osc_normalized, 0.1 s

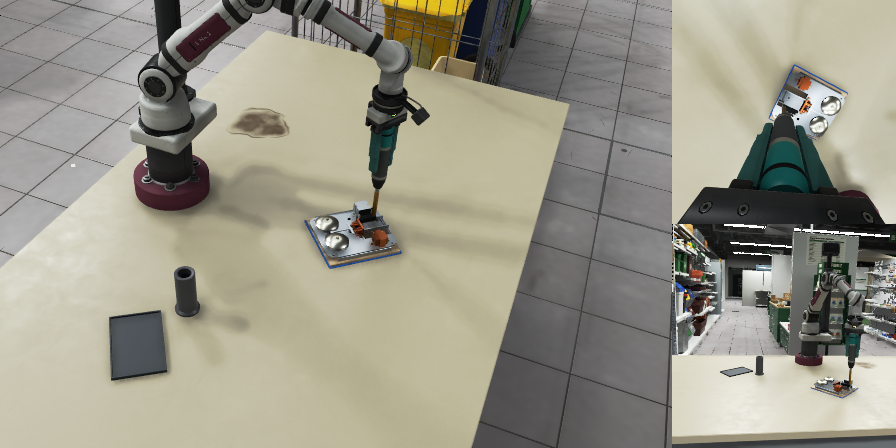R 467 82 931, 0 0 -100, -45 -89 0, 33. Camera 786 -1160 1820, -24 73 -64, 93 36 7

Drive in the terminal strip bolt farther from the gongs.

[0.000, 0.000, 0.000, 0.000, 0.000, 0.000, 0.22]
